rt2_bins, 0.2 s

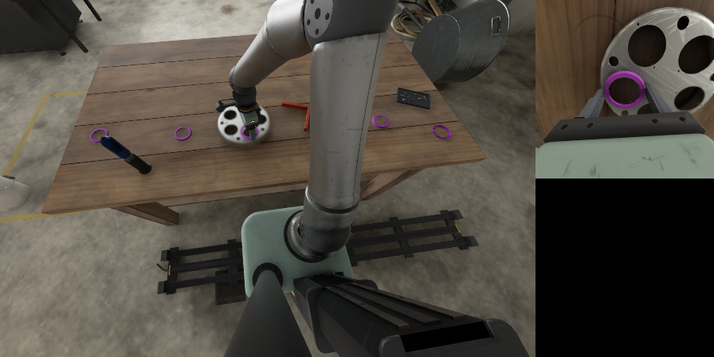R 468 153 50, 1 0 -100, 97 23 1, 74. Base. Camera -9 142 632, 40 -5 -91, -13 -99 0

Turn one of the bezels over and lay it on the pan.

0 127 126 127 128 128 128 88 128 128 128
